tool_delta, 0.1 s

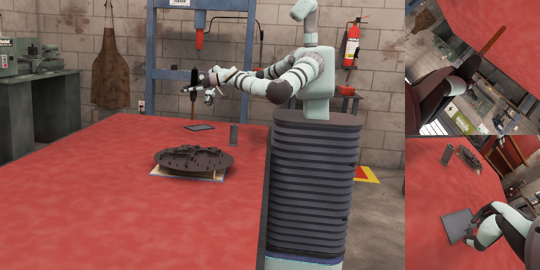R 58 385 2167, 1 100 0, -46 0 -89, 6, tips 14 26 91, 15 53 92, 6 36 62. L -63 224 1635, -85 16 -50, 46 -21 -86, 0, tips 20 -59 96, 17 -61 104, 4 -32 102. Base. Camera 501, 1 25 97, 100 -5 0

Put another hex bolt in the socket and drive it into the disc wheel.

R478536526500499493499t500500500i500500500m500500500 L499500499500500500500t501489492i500514496m500501500 B500500500
